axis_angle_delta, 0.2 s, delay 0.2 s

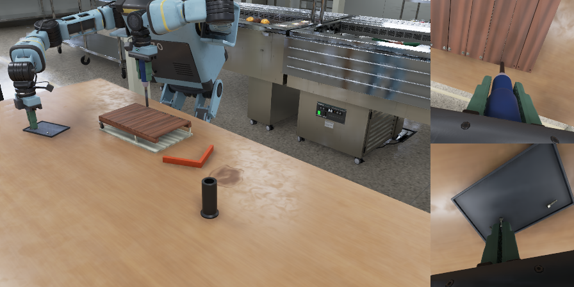R 637 -270 24, 0 0 -100, 31 95 0, 3. L 380 77 185, 0 0 -100, -21 -98 0, 34. Base. Camera 1590 935 619, -81 -38 -44, -42 91 0

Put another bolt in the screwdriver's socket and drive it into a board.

right position: 0.0 0.0 0.0; gripper: 0.6
left position: -0.1 0.1 -0.5; rotation: 0.96 -0.25 -0.11 0.1; gripper: 2.0
base: 0.0 0.0 0.0
